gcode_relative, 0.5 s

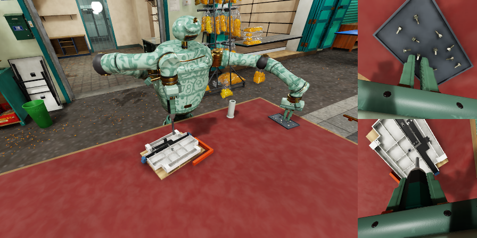R 492 -243 241, 0 0 -100, -99 17 0, 33. L 573 477 16, 0 0 -100, -82 -57 0, 11. Base. Camera 1079 -452 598, -77 32 -55, 41 91 -5

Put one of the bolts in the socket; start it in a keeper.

T1 G91 G1 X0.0 Y0.0 Z0.0 A0.0 B0.0 C0.0 S0.0
T2 G91 G1 X-0.4 Y0.3 Z-1.8 A0.0 B0.0 C0.0 S13.6
